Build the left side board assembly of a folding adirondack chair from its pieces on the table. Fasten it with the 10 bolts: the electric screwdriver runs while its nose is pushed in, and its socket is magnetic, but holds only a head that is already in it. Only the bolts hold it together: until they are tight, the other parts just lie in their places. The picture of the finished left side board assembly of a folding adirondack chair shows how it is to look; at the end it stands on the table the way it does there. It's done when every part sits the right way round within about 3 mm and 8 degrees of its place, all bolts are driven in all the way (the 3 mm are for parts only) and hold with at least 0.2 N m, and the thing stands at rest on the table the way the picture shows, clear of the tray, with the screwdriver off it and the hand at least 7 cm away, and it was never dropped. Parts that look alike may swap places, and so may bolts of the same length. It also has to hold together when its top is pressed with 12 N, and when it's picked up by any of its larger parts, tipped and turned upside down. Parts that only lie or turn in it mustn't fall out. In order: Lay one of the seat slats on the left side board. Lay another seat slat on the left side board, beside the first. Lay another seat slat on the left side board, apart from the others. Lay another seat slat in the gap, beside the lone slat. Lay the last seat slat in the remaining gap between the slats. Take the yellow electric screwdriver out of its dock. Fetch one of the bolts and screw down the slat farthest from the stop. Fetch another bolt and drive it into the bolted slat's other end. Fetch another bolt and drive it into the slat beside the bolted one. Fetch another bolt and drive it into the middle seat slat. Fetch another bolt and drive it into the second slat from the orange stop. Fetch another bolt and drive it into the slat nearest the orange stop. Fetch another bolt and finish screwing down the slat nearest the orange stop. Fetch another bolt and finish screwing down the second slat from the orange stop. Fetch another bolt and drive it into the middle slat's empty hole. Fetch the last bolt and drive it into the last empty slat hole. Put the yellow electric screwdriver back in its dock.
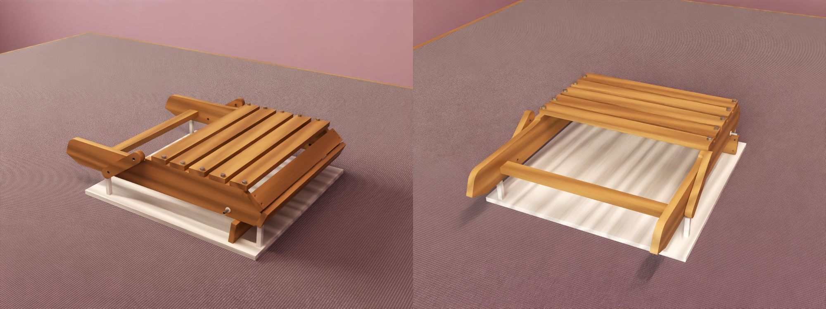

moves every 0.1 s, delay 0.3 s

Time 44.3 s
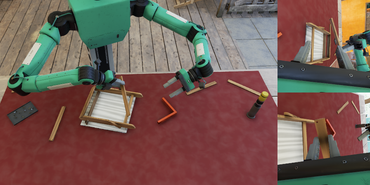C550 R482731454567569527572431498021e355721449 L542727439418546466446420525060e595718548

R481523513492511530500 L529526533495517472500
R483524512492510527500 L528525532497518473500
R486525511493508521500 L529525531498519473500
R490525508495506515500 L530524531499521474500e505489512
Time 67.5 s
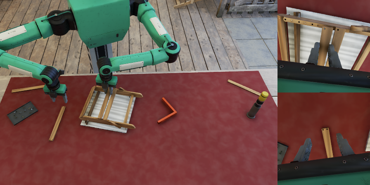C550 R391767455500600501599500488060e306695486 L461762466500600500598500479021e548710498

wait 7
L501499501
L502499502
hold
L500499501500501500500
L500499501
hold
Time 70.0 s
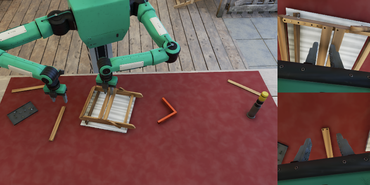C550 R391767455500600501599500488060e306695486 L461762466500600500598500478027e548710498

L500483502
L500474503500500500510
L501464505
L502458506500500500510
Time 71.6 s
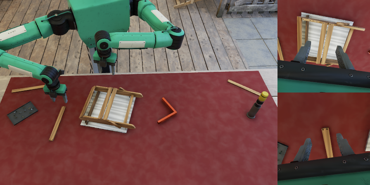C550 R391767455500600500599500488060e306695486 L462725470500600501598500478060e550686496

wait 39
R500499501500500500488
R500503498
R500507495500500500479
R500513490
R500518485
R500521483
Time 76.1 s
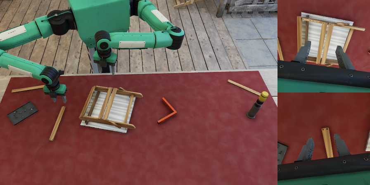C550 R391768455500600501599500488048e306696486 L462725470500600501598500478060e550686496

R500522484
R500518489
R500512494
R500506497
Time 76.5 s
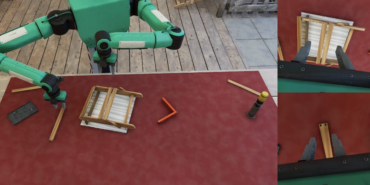C550 R391776448500600501599500488038e308698483 L462725470500600501598500478060e550686496

R500503500
hold
hold
R501499501499500500481
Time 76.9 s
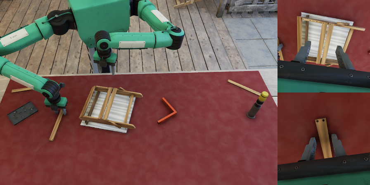C550 R391782444500600501599500488038e310700480 L462725470500600501598500478060e550686496

hold
hold
hold
hold
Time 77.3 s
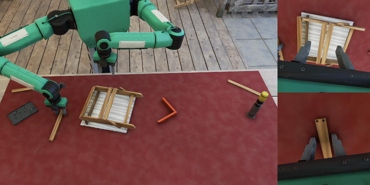C550 R391783444500600500599500488036e310700480 L462725470500600501598500478060e550686496

R500499501500500500496
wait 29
R500493502 L503499500499499503500
R501487502 L507498499497497506500
R505477501501502499500 L514497499495495511500
R509470500502505497500 L520496498494493517500
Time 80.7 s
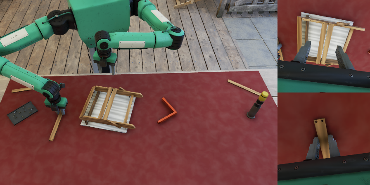C550 R391783444500600500599500488021e310700481 L462725470500600501598500478060e550686496

R517466498503510495500 L526495497494491522500
R524464496505514493500 L530493495493490526500
R531464494507518491500e510496486 L531492495493490528500
R536465493508522490500 L531490496494490528500
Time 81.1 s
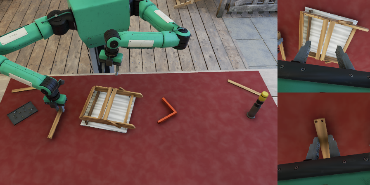C550 R393774444502600501599498484021e309699481 L468724469483598494598516485060e562692503

R539466492509523489500 L531490497495491529500
R538467491511523489500 L531491498495491530500
R539466491512523489500 L532490497496492530500
R540466493513523490500e516499481 L532489497497494530500
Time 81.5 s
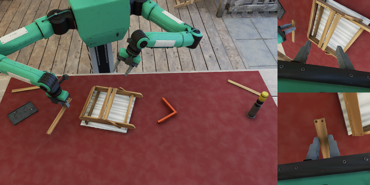C550 R406758442516598509590489457021e313697476 L481720466447582479585553496060e583708525

R540467492515523490500 L533489497498495531500e508535546
R541469491517523490500 L534489497499496531500
R542470491518523491500 L529488496499497528500
R543471492519522491500 L522490495499497525500
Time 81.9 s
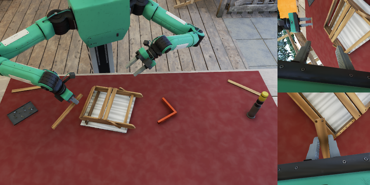C550 R423744438536592517567488426021e319697468 L495716465420550467553585500060e593725549

R544473490521521491500 L513492494499498520500
R545476489523521492500 L505495495499500514500
R545479489524520493500 L497497496500500508500
R544480490525518493500 L493498497
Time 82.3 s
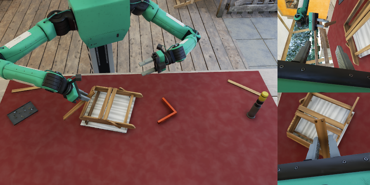C550 R442730433555580525536504407021e328698460 L508712463409513462514599501060e592739564

R543482491526517493500 L494498500
R542484492527516493500e527508486
R543486492528514494500
R543487492528513495500
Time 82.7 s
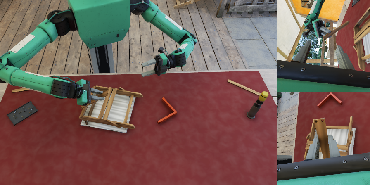C550 R462721428571562533510538408021e340701452 L508710461408500461500600501060e588745563

R543490492529511495500
R542491492530510495500
R541492491530508495500
R540493491530506495500
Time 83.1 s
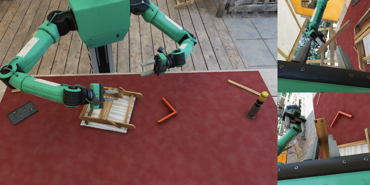C550 R481715424584540538496573432021e353705446 L508710461408500461500600501060e588745563

R536495491527505496500
R530496492523503497500
R521497494517502497500 L499499501
R513498497510502498500
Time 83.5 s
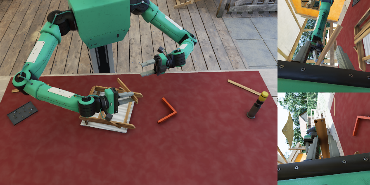C550 R500711419590515540496596473021e369712442 L508710461408500461500600501060e588745563

R506499499505501499500
hold
hold
hold
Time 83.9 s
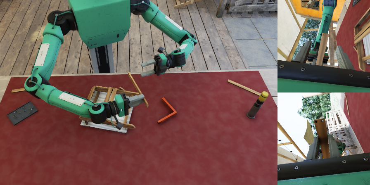C550 R510710416592501539499600499021e379718442 L508710461408500461500600501060e588745563

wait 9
L499499500499500500487
L497499496
L494499490500500500484
L490499483
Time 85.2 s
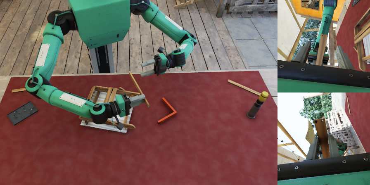C550 R511710416592500539500600501021e380718442 L508710461408500461500600500060e588745563

L486499479
L484499478
L484498480
L486498486
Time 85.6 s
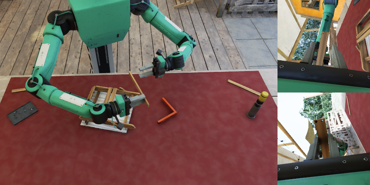C550 R511710416592500539500600501021e380718442 L505710455408500461500600500038e586746558

L490499492
L494499496
L496499499
L498500500
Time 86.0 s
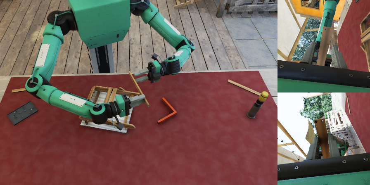C550 R511710416592500539500600501021e380718442 L498710447408500461500600500038e581746548

hold
hold
hold
hold
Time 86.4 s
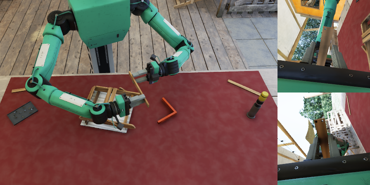C550 R511710416592500539500600501021e380718442 L497710446408500461500600500038e580746546

hold
hold
hold
L500499501500500500480
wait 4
L499499501500500500496
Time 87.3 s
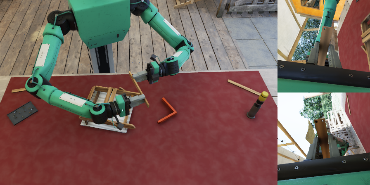C550 R511710416592500539500600501021e380718442 L497710446408500461500600500021e580746547

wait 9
R499498501500500500517
hold
hold
hold
R497499500 L501499502
R492499498 L504499503
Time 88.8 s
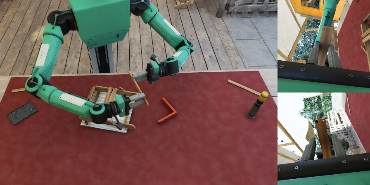C550 R510710416592500539500600501038e380718442 L497710446408500461500600500021e580746546

R483499495 L505500505500500499500
R474498492 L503502507500500496500e507492505
R465500492501500502500 L497506509500500491500
R458503496502501505500 L488511511500501485500
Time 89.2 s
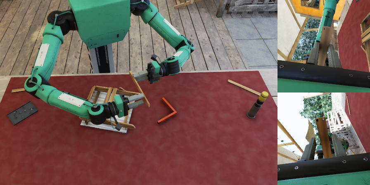C550 R508710415592500539500600501038e379718442 L498711446408500461500600500021e581746547

R454507503504501508500 L477516512501502480500
R454510510505500511500 L467520513501503475500
R455512516506501514500 L462524514501504471500
R455512521507502515500e457478515 L461525514502504470500
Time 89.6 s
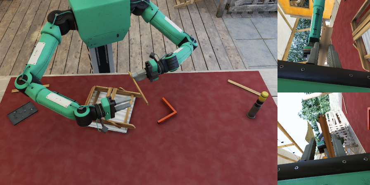C550 R492711412592504538494600503038e367716444 L495715450409516462517599501021e585740549

R454513523507502515500 L461525515502505470500
R454514523507502516500 L461525515503507470500
R454515522507502516510 L462525515504508470500
R455514522507503516500 L463523515504508471500
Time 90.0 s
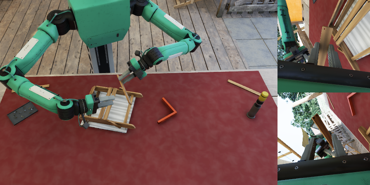C550 R472717419591519537474596514038e347709450 L479726456422554468557582500021e586725537

R455512523507504516510 L463522516505509471500
R455511523507505515500 L463522517506510472500
R454510522506505515500 L464522517507510473500
R452511522506505515500 L466521516507510475500
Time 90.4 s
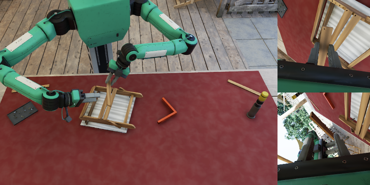C550 R451724429586537535453585526057e329701460 L462737462451585480587550495021e574711515

R452511522506506515500 L471520514506509479500
R452511522506507516500 L478522511505507484500
R453511522505507516505 L486524507504504490500
R454512521505507515500 L493523504502502495500
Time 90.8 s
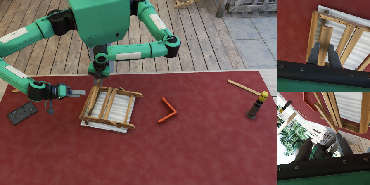C550 R430729438579552532439569539058e314695474 L446747468486599495598513484021e547699495

R454513521505508514497e481497537 L498519502
R453513520504508514500 L500513502
R452512520504508515500 L500507501500500500500
R452511521504509515500e486495541
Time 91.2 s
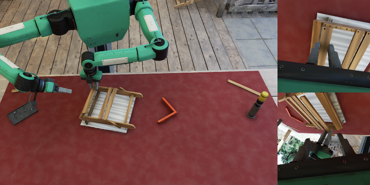C550 R409734447569566528431551551063e303691491 L440757471500600500598500479021e532699490

R453512522503510514500 Le499499500
R453512521502510514500e490494542
R453512521502510514500 L501499501
R452513522502511513500
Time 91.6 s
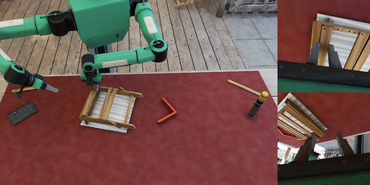C550 R388741456557578524430532564060e295689510 L440761471500600500598500479021e531702490

R452512522502511513500
R452512522501511514500e500488541
R452512521500511514500
R452512521500512513500
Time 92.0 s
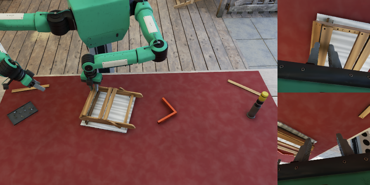C550 R366746465544588518437516576060e292685530 L440761470500600500598500479021e531701490

R452511521499512512500e506486537
R452510520499512512500
R452509520498513512500e509488533
R452509520498513512500
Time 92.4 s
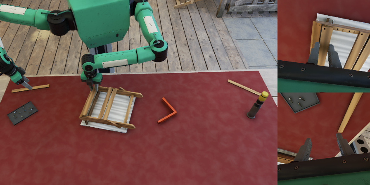C550 R345752474529595512450504587060e293678549 L440761471500600500598500479021e531702490

R454510520498512512500
R458513518497511511500e509494522
R465514515497510509500
R474515512498507506500
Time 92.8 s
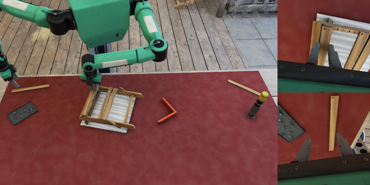C550 R323757483513599505468500595060e297673565 L440761471500600500598500479021e531701490

R484514509499504504500
R493511505
R499507502500501501500
hold
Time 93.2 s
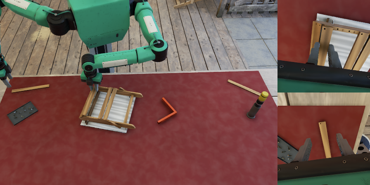C550 R309764489502600501480500598060e300671573 L440760471500600500598500479021e531702490

hold
hold
R500499501
hold
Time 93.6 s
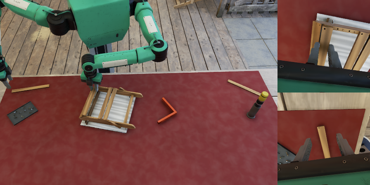C550 R308767489501600501481499598060e300671572 L440761470500600500598500479021e531702490

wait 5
L501502501
L501504501
L501504500
L501503500
L501503501
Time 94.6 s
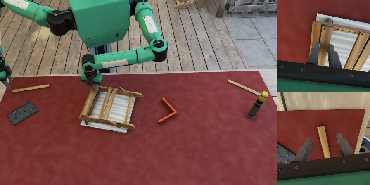C550 R308767489501600501481499598060e300671572 L440761470500600500598500479021e531702490

L501502501
hold
hold
hold
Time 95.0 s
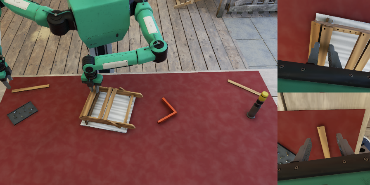C550 R308767489501600501481499598060e300671572 L440763470500600500598500479021e531703490

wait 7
L501499502
hold
hold
L501499501
hold
hold
hold
hold
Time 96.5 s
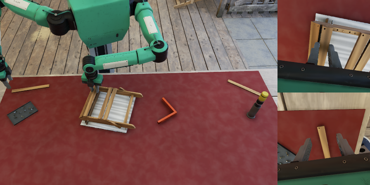C550 R308767489501600501481499598060e300671572 L441763470500600500598500479021e532703490

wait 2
L500499501500500500515
L500499501500500500506
L501499502500500500497
L501497502
L500494501499500500510
L500487501
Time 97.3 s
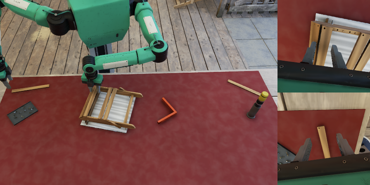C550 R308767489501600501481499598060e300671572 L441763470500600500598500479035e531703490

L501478502500500500510
L502468504
L502460506500500500510
L502455506
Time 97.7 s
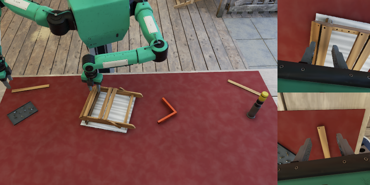C550 R308767489501600501481499598060e300671572 L441760470500600500598500479040e532701490

L502454505
L502458506
L502464507
L502473505
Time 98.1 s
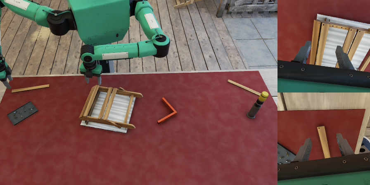C550 R308767489501600501481499598060e300671572 L441744472500600500598500479060e533692490

L501481503
L500490502
hold
hold
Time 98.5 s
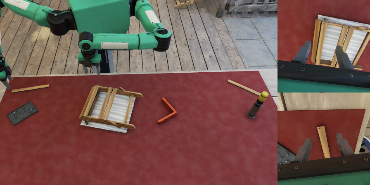C550 R308767489501600501481499598060e300671572 L442728474500600500598500479060e533684490

hold
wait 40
R502500501500500500487
R505503502
R508508502499499500490e498506497
